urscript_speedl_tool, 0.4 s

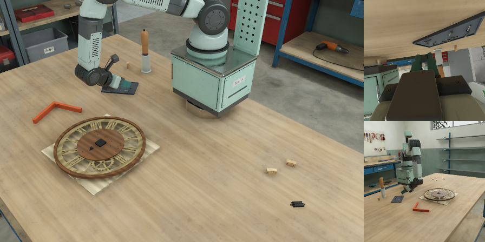R -226 733 1192, 46 59 66, -82 0 57, 18. Camera 791, 1 62 79, 100 -2 0

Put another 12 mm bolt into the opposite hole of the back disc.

speedl(in_tool([-0.018, 0.021, 0.081, 0.26, -0.32, 0.17]), a=5)
rq_move(206)
